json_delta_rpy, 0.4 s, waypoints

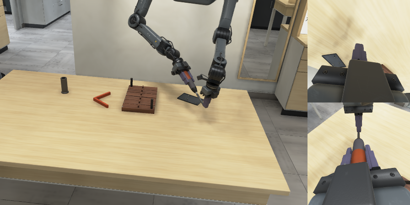R 427 135 193, 50 70 -51, 85 -51 13, 34. L 521 265 118, -11 -15 -98, 82 -58 0, 0. Base. Camera 1960 490 893, -82 -30 -48, -38 93 6

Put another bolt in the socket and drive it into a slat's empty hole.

{"right": {"position": {"x": 1.3, "y": 0.1, "z": 0.5}, "rotation": {"roll": 3.2, "pitch": 4.3, "yaw": -2.7}, "grip": 0.00}, "left": {"position": {"x": 1.0, "y": 0.1, "z": 0.5}, "rotation": {"roll": -0.1, "pitch": 0.0, "yaw": 0.1}}}
